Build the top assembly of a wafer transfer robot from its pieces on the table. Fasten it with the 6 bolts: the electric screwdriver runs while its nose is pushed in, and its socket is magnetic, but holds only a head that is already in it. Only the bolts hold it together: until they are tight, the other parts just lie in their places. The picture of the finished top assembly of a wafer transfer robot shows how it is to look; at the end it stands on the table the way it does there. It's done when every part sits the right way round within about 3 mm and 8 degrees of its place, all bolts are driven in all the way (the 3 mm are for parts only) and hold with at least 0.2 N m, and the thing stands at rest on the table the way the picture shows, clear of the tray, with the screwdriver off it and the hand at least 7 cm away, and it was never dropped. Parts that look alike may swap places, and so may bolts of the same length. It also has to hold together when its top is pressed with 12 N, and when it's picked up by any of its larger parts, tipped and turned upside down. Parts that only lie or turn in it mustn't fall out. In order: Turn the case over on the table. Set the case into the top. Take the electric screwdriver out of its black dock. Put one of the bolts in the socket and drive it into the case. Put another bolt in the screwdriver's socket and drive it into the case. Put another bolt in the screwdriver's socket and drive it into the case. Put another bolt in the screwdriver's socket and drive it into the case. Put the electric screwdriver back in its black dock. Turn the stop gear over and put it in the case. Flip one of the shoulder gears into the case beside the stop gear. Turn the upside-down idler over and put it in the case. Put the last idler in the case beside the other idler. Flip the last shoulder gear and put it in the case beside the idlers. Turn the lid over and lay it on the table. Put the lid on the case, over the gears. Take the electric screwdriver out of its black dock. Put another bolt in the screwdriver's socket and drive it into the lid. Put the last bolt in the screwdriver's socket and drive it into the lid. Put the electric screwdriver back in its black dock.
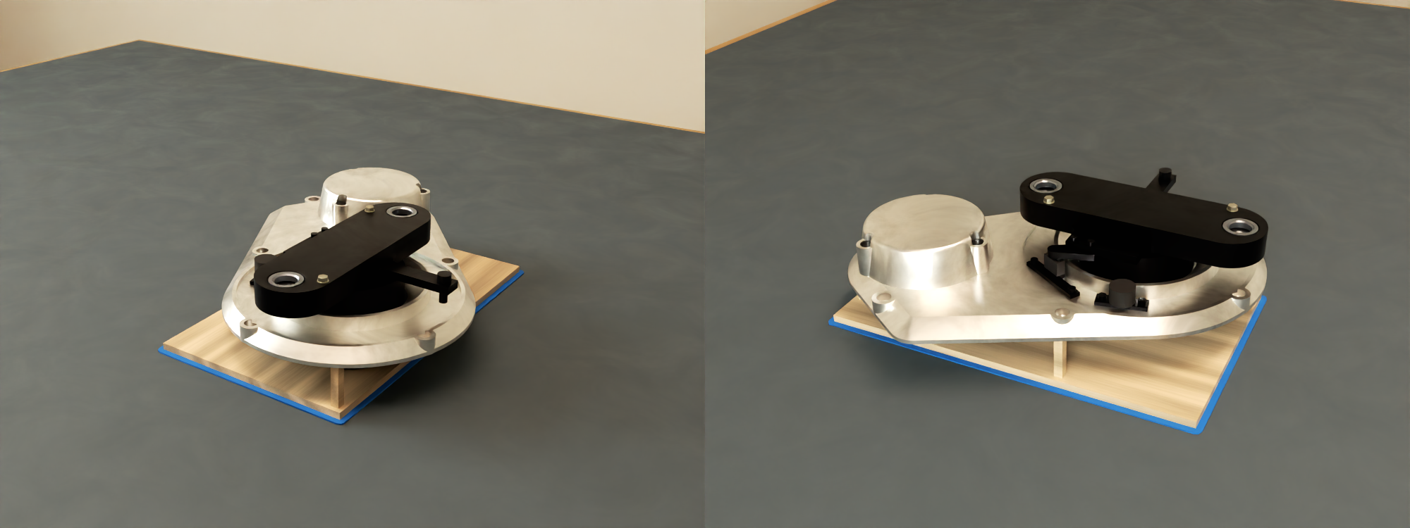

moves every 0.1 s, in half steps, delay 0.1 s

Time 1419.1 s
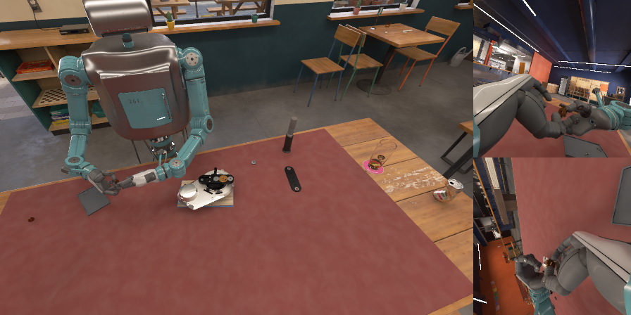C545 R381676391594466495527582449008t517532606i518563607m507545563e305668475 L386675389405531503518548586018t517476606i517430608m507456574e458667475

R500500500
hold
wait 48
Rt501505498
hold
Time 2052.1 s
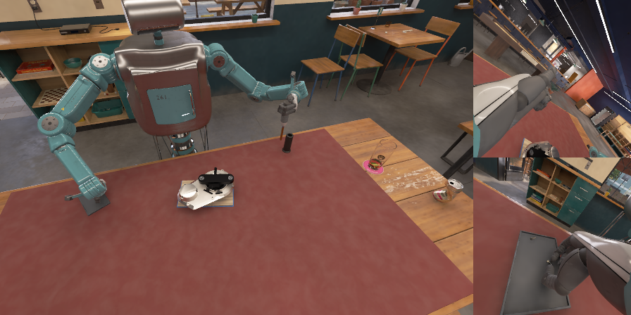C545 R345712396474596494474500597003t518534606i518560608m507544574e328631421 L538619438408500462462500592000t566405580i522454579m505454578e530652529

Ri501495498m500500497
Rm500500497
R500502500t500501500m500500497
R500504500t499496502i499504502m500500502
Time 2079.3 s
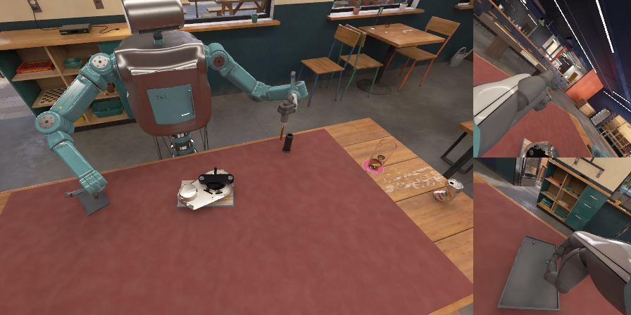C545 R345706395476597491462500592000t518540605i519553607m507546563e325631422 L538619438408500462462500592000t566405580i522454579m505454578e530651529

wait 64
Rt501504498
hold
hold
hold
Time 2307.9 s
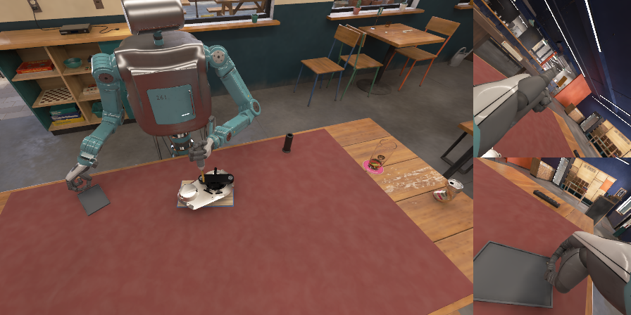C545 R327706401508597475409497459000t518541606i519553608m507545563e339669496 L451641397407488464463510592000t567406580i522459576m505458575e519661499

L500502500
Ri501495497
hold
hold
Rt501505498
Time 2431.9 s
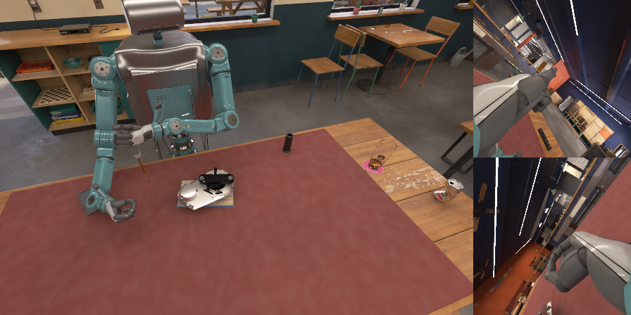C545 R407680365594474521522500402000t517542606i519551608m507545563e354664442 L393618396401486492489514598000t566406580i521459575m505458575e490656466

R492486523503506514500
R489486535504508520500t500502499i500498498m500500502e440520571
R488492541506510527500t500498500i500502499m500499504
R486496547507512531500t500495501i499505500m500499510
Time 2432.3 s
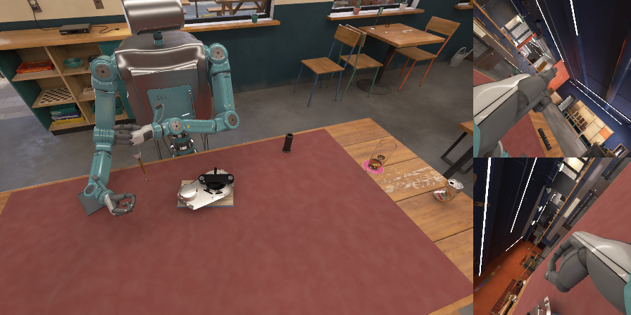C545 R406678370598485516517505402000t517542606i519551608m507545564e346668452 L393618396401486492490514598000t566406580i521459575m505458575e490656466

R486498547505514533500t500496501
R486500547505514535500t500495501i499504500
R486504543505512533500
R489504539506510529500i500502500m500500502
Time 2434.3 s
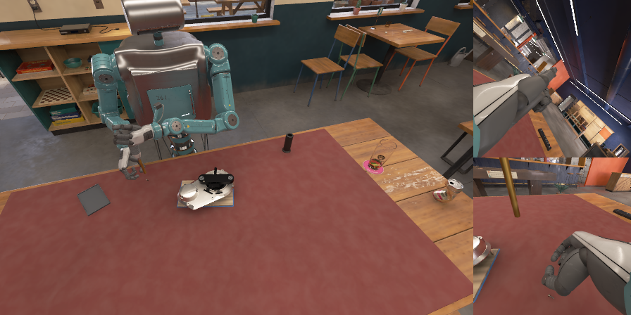C545 R393691412552584485457511410004t518533606i518561608m507544574e333667497 L393618396401486492489514598000t566406580i521459575m505458575e490656466

R493520538507512535500
R495522534505510531500e531506511
R496524528506510527500e514504499
R496522522504508520500e503502492
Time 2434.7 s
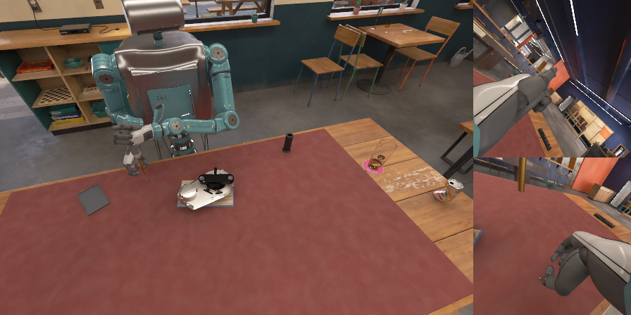C545 R391696420529594485448503415005t518533606i518561608m507544574e341669501 L393618396401486492489514598000t566406580i521459575m505458575e490656466

R499518514503504512500
R499510506
hold
R500500500500500500500
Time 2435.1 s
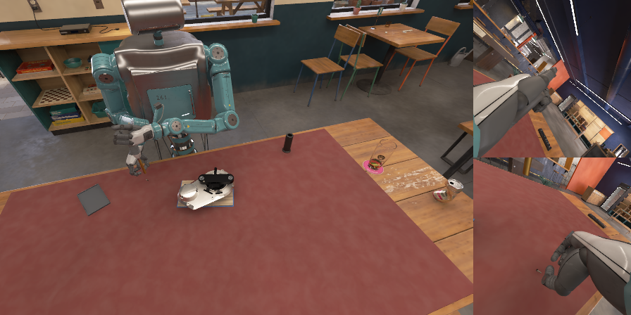C545 R390699422522597486445500416005t518533606i518561608m507544574e342669500 L393618396401486492489514598000t566406580i521459575m505458575e490656466

hold
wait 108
R502514498e494500496
R504532496
R504546494
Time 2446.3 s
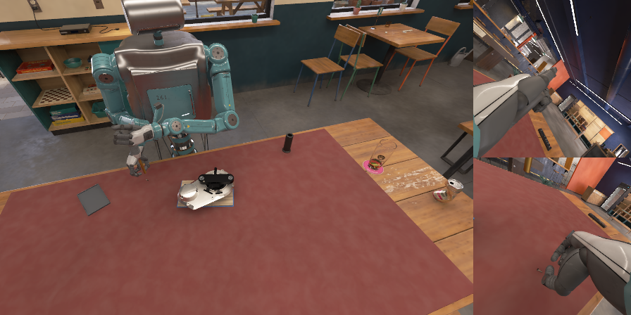C545 R390701422521597486445500416005t518533606i518561608m507544574e342669500 L393618396401486492489514598000t566406580i521459575m505458575e490656466

R505552492
R504548494
R500536498
R500520500
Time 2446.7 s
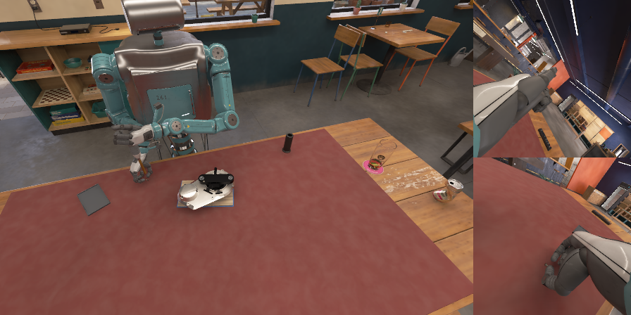C545 R391711421521597486445500416005t518533606i518561608m507544574e342669500 L393618396401486492489514598000t566406580i521459575m505458575e490656466

hold
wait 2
R500500502
hold
Ri500499500
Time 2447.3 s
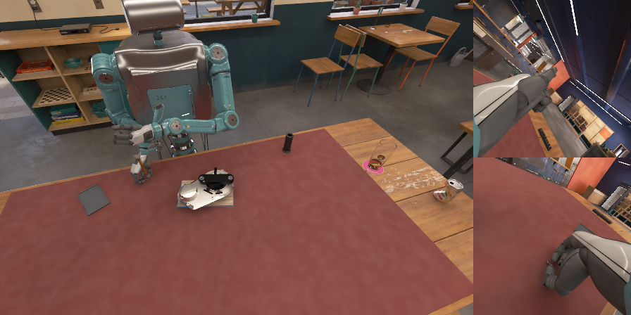C545 R391713421521597486445500416004t518533606i518561608m507544574e342669500 L393618396401486492489514598000t566406580i521459575m505458575e490656466

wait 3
R500502500
R500504500
R500506500i500501500
hold
R500504500
Rt500503501i500497501
Rt500501500i500499500
Rt500504499i500497499m500500498
Rt500505497i501495497m500500497
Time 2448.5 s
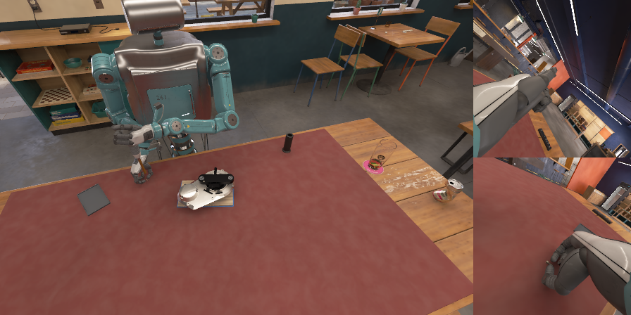C545 R391713421521597486445500416002t518534606i518560608m507544574e342669500 L393618396401486492489514598000t566406580i521459575m505458575e490656466

Rm500500497
Rt500503499m500500497
R500502500t500502500i500498500m500500497
R500502500m500500497
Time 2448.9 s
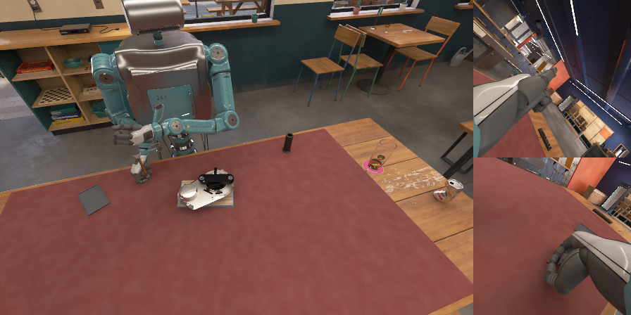C545 R391713421521597486445500416000t518539604i519555605m507544571e342669500 L393618396401486492489514598000t566406580i521459575m505458575e490656466

R500504500t500502500i500498500m500500497
Rt500502500i500498500m500500497
Rt500502500m500500497
Rm500500497
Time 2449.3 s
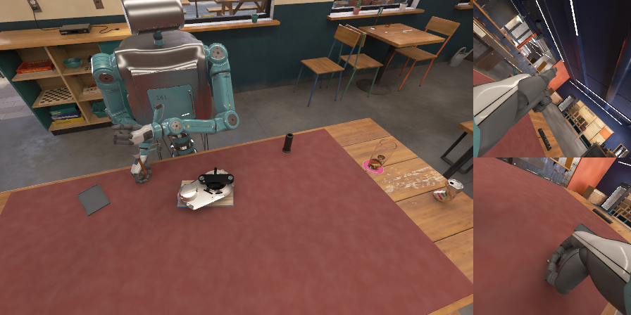C545 R391713421522597486445500416000t518540604i519554605m507544567e342669500 L393618396401486492489514598000t566406580i521459575m505458575e490656466

R500506500m500500497
Rt500503500i500498500m500501498
R500504500m500501498
hold
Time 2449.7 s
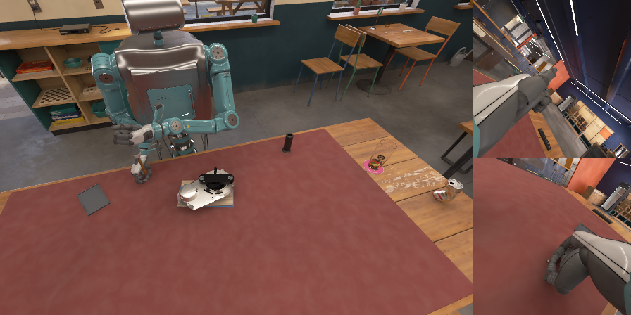C545 R391713421522597486445500416000t518540604i519554606m507544564e342669500 L393618396401486492489514598000t566406580i521459575m505458575e490656466

Rt500504499i500497499
hold
hold
hold
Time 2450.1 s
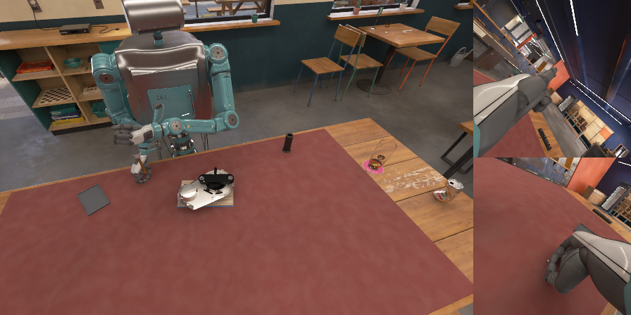C545 R391713421522597486445500416000t518540605i519554606m507545563e342669500 L393618396401486492489514598000t566406580i521459575m505458575e490656466

hold
Re634486600
Ri501496499
L502498502
hold
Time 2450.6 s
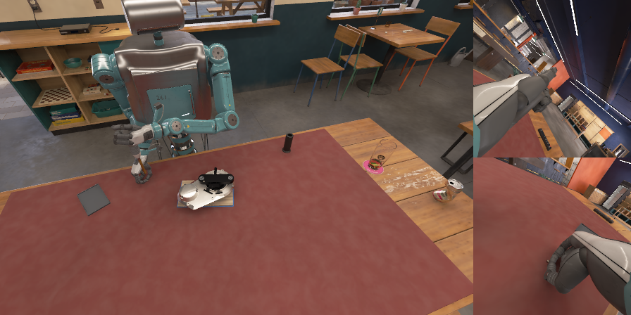C545 R392713421522597486445501416000t518541605i519554607m507545563e357668511 L394618396401485492489515598000t566406580i521459575m505458575e490656466

hold
R498504502
R498500502e490500497
R498494502e485502493
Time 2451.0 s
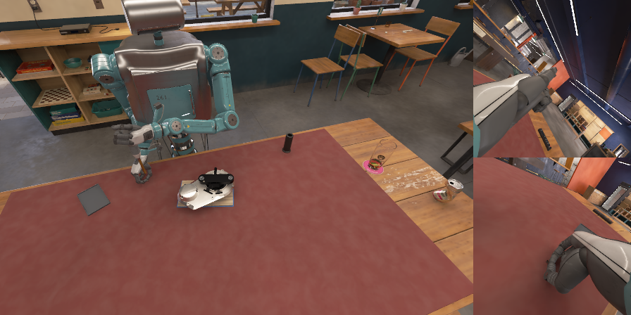C545 R392713421522597486445500416000t518540605i520553607m507545563e359667513 L393618396401486492489514598000t566406580i521459575m505458575e490656466

R500486502e483504491
R502478500e483504489
R502472500e477504484
R500474502e475504482
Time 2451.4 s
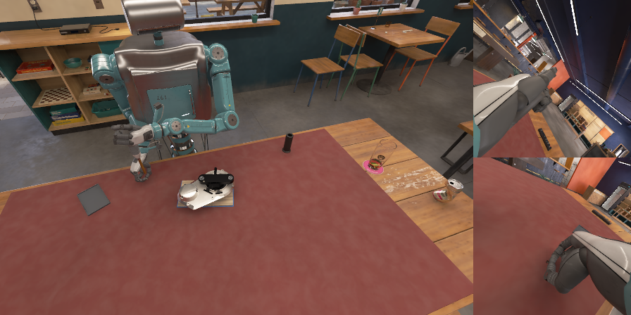C545 R392709421522597486445500416000t518540605i520553607m507545563e355668511 L393618396401486492489514598000t566406580i521459575m505458575e490656466

R500486502
Rt501504498
hold
hold
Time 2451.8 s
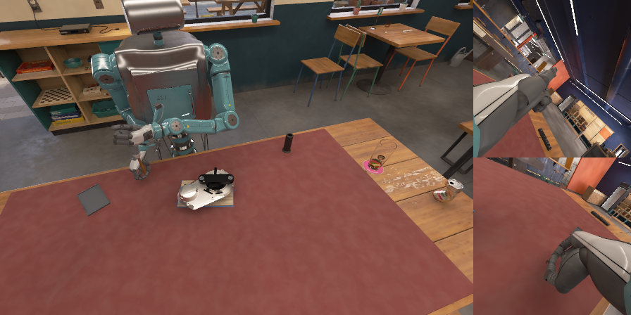C545 R392707421522597486445500416000t518541605i520553607m507545563e352668509 L393618396401486492489514598000t566406580i521459575m505458575e490656466

hold
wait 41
Ri500496497
hold
hold
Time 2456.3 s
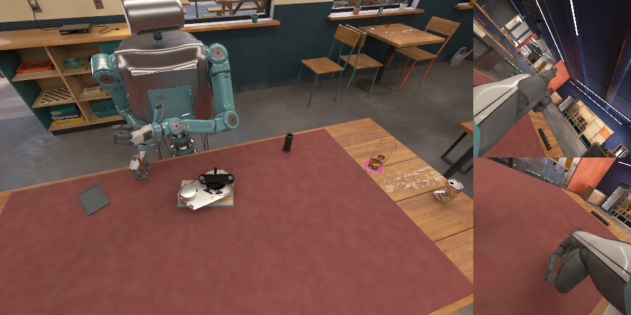C545 R392707421522597486445500416000t518540605i519553607m507545563e352668509 L393618396401486492489514598000t566406580i521459575m505458575e490656466

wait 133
Rt500503498
hold
hold
hold
hold
hold
hold
hold
hold
hold
hold
hold
hold
hold
hold
hold
hold
hold
hold
hold
hold
hold
hold
hold
hold
hold
hold
hold
hold
hold
hold
hold
hold
hold
hold
hold
hold
hold
hold
hold
hold
hold
hold
hold
R500494498500498498500e491500493 L500498500
R502484496501496494500e479502486 L502496500
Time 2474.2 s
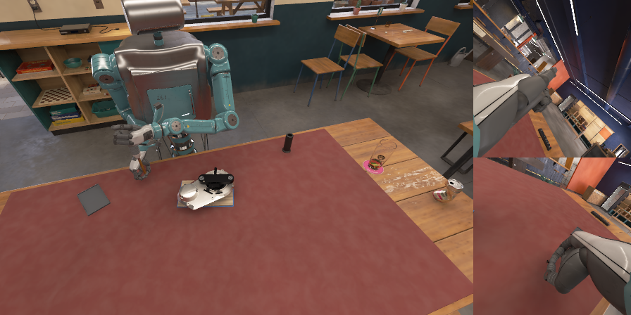C545 R392707421522597486445500416000t518540605i519553607m507545563e352668509 L393618396401486492489514598000t566406580i521459575m505458575e490656466

R503478492499494488500 L502494502
R505476490498488480500 L504490502
R507474489498484474500 L506488501
R507474487499482470500 L506488501
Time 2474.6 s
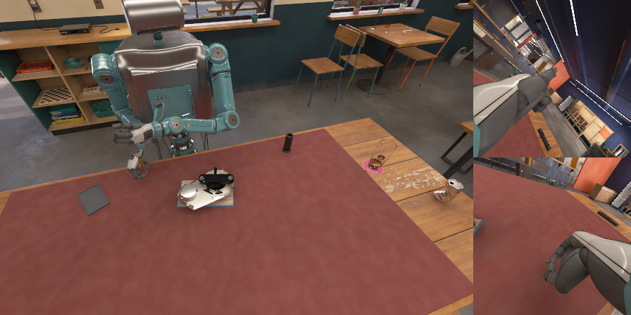C545 R393702420533594487451505413000t518540605i519553607m507545563e347668507 L394617397401485492489514598000t566406580i521459575m505458575e490656466

R509474483499482466500 L508488501
R512476481499482466500 L508486503498498500500
R514476479497480466500e439486467 L508484503
R516478479497480464500 L508482503500496500500
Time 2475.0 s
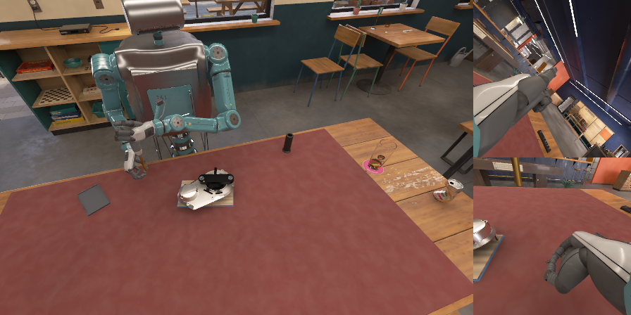C545 R396697416556583493466515407000t518540605i519553607m507545563e336666502 L395614397402485491489515598000t566406580i521459575m505458575e492655466

R516480479499480464500 L510480501e506494497
R514480479499480466500 L510480503500496500500
R514480479497482466500 L510480503
R518480479497482464500 L510478503500496500500
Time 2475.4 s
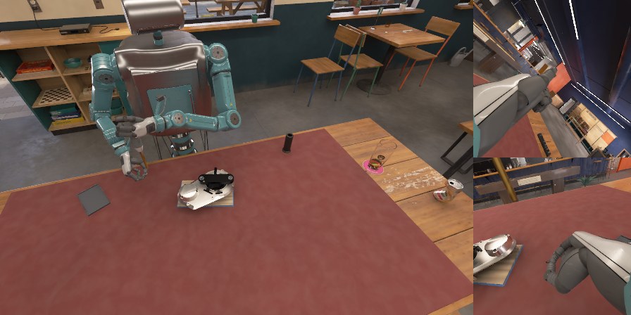C545 R400691412575566501485520403000t518540605i519553607m507545563e324662494 L398610397402485488486515598000t566406580i521459575m505458575e492655466

R520482480499480464500 L512476503
R520482480499480466500 L512476503500496498500e509492493
R520484482499482468500 L512478503500496498500
R517488485498484472500 L510482503500496500500
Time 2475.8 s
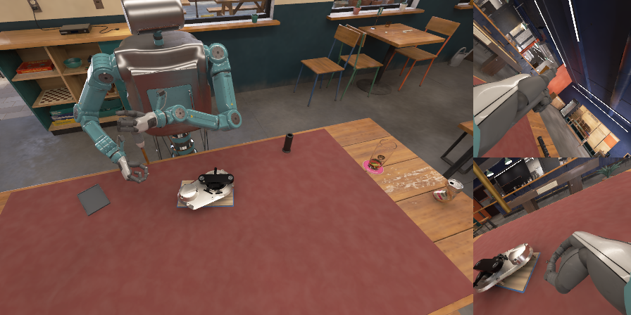C545 R405687408588545512503520402000t518540605i519553607m507545563e314657482 L400606398402485485483515597000t566406580i521459575m505458575e493654465

R513490487498488476500 L506484503
R511492487500490478500t500503499e484476446 L506486503500498500500
R515492483500488478500t500504499e519516484 L508484503
R520488482498486474500 L508484501500498498500
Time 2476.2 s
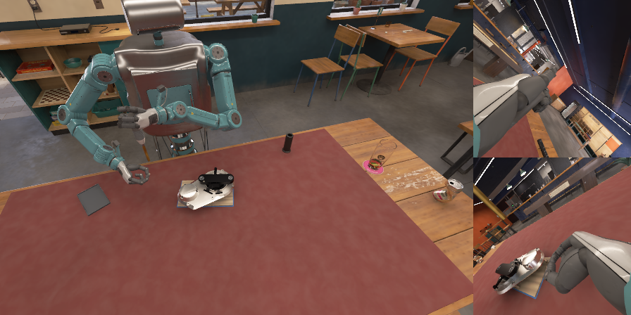C545 R408684405593529520516518403000t518541605i519553607m507545563e308650468 L401602398403484484481515597000t566406580i521459575m505458575e493654465

R524482482499482470500i501495497 L508484501500496498500
R524482482499482466500 L508484503
R526484482497482466500 L508484503500498500500e506494495
R529484484497480466500 L508486503500498500500
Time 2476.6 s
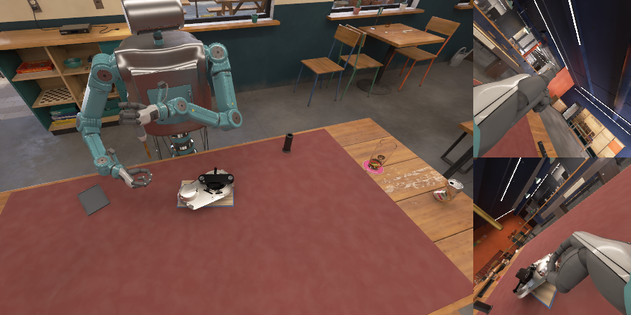C545 R413680401594508532531511406000t518541605i519553607m507545563e321661470 L403599398403484482480514597000t566406580i521459575m505458575e494653464

R529486486497482468500 L506488503
R529490492499484470500 L506488503500498500500
R524494496500486474500 L504488502
R518494498500488482500 L504492502500498498500
